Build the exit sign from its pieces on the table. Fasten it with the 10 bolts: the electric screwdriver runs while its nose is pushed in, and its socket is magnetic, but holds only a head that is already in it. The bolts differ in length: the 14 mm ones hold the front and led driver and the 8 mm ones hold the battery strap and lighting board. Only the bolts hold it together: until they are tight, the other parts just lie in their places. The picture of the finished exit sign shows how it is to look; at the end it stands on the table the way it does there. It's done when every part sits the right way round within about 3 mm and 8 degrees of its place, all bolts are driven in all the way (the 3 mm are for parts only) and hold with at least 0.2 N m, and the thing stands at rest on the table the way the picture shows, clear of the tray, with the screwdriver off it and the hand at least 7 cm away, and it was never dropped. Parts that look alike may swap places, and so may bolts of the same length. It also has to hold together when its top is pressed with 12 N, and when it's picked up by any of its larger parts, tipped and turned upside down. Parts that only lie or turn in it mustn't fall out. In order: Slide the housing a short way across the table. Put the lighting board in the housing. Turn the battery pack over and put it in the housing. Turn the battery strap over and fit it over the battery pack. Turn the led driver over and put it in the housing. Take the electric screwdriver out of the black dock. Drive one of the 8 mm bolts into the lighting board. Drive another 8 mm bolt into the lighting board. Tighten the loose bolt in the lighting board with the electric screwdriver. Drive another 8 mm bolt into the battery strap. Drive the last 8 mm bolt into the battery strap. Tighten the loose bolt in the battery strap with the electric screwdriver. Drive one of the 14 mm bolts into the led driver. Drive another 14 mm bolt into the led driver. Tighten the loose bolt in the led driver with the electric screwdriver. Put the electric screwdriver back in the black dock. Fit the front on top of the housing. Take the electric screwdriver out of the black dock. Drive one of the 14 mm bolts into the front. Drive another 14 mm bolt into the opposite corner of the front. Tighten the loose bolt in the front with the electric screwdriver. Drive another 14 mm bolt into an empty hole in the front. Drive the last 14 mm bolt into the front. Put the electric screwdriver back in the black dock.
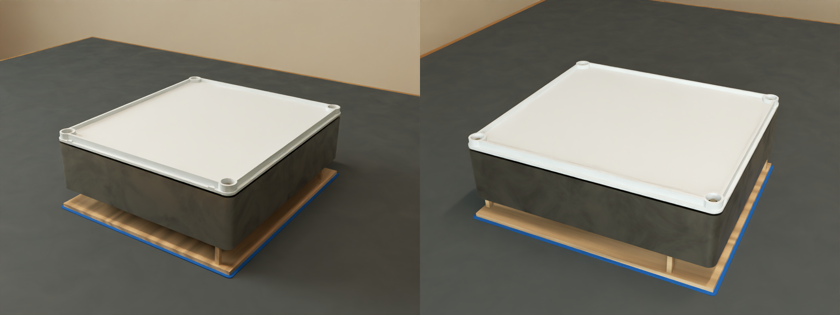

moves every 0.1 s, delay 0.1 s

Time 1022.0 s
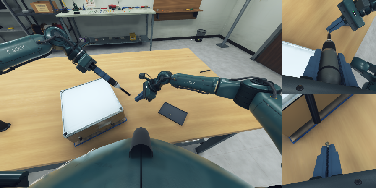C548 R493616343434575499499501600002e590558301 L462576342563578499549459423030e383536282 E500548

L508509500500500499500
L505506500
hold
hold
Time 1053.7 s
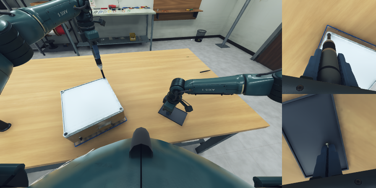C547 R541630328501600500441501419002e602544297 L441567379500600499564499423030e422521307 E500548

L500505501
hold
L499505501
hold
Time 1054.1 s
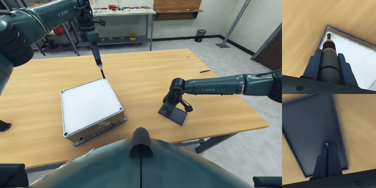C547 R541630328501600500441501419002e602544297 L441567379500600499564500423030e422521307 E500548

hold
L499505501
hold
hold
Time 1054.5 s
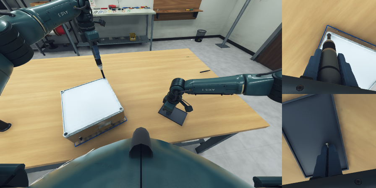C547 R541630328501600500441501419002e602544297 L441567379500600499564499423030e422521307 E500548

hold
hold
hold
hold
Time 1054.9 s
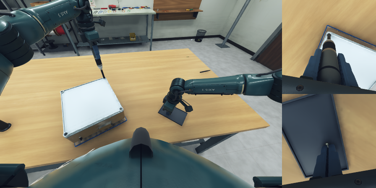C547 R541630328501600500441501419002e602544297 L441567379500600499565499424030e422522307 E500548

hold
hold
hold
hold
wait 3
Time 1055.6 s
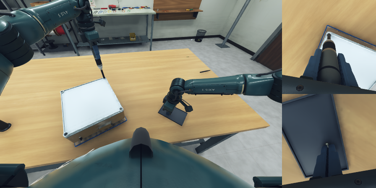C547 R541630328501600500441501419002e602544297 L441567379500600499564499423030e422522307 E500548

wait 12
R500498500 L499503501
R499495500500502501500 L500500501
R495492502500507503500 L500495501
R491491503499513504500 L501490500500500500500
R486490504498521506500 L503484494500500497500
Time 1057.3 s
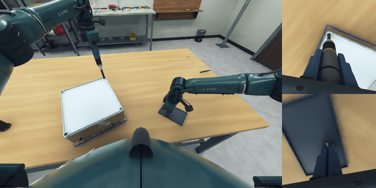C547 R540628328499600500437500422002e603544297 L441567378500600499564499423030e422521307 E500548

R482490504497528508500 L507480486501500494500
R477492506496535510500 L511484478501500490500
R474494508495540511500 L514489472500500486500
R472494509492542511500 L518499466499500481500
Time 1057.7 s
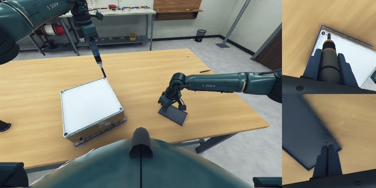C547 R533624330488599498413489452002e602545297 L443561373508600500564495423030e415519304 E500548

R471494510490542512500 L520510460499500478500
R471494510488542512500 L521518458500500477500
R473495509487542512500 L521522459500500476500
R472494509485541512500 L521525464499500478500e467526472
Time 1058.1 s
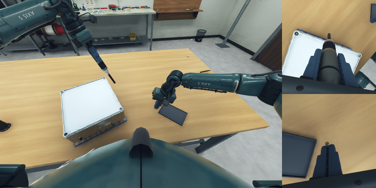C548 R521621334470595497405471513002e600549298 L451564358536593500560477423030e395526293 E500548

R471494509483541512500e492508503 L520527470499500481500
R471493509481540512500 L519527478499500486500
R471492510480539512500 L517523484500500490500
R472495509478537512500 L514520491500500494500
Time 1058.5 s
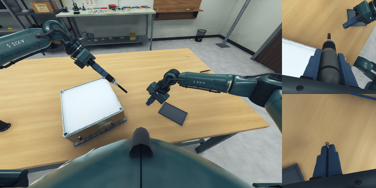C548 R509619338453588498436468570002e596553299 L460574345559581500552462423030e384534284 E500548

R473493509478534511500 L511513497
R477495507480528510500 L508508499
R481497505484523508500 L505506499500500499500
R486498504488516506500
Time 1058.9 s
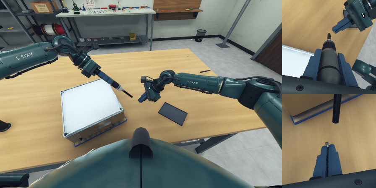C548 R498616342439579498481488598002e592557300 L464581343563578500550460423030e384538283 E500548

R490498503492510504500
R495499502496505502500 L500499500
R499499500
hold
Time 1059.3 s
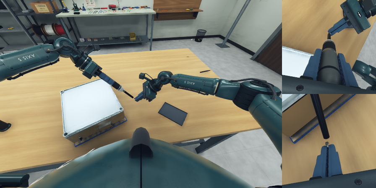C548 R493616343433575499499501600002e590559301 L465582343564577500550459423030e384539283 E500548

hold
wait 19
L502500499
L506501499
L508502498
